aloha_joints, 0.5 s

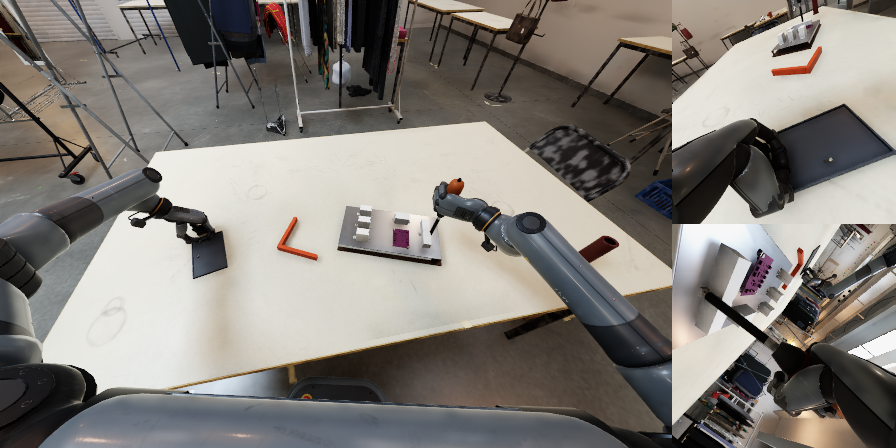R joints -3 56 -5 114 117 -18 -150, 623 -280 178, 100 1 -3, -1 100 -2, 0, tips 38 58 105, 24 37 70, 6 36 69, -13 33 63. L joints 44 70 -59 61 122 -68 -66, 534 457 1, -26 -1 -97, -54 83 14, 0, tips 17 -37 107, 25 -55 108, 6 -44 75, -13 -40 66. Torso joints 611. Base. Camera 127 1 601, 64 2 -77, 4 -100 0
[0.776, 1.224, -1.023, 1.064, 2.134, -1.193, -1.143, 0.00, 0.017, -0.037, 0.107, 0.025, -0.055, 0.108, 0.006, -0.044, 0.075, -0.013, -0.040, 0.066, -0.047, 0.983, -0.082, 1.990, 2.049, -0.310, -2.626, 0.00, 0.038, 0.058, 0.105, 0.024, 0.037, 0.070, 0.006, 0.036, 0.069, -0.013, 0.033, 0.063, 0.611, 0.000, 0.000, 0.000]

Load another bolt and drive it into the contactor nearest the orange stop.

[0.777, 1.228, -1.023, 1.067, 2.132, -1.196, -1.140, 0.00, 0.017, -0.040, 0.107, 0.024, -0.052, 0.108, 0.006, -0.044, 0.074, -0.013, -0.040, 0.066, -0.046, 0.992, -0.086, 1.994, 2.049, -0.301, -2.613, 0.00, 0.037, 0.060, 0.104, 0.023, 0.046, 0.056, 0.009, 0.045, 0.058, -0.012, 0.044, 0.054, 0.611, 0.000, 0.000, 0.001]
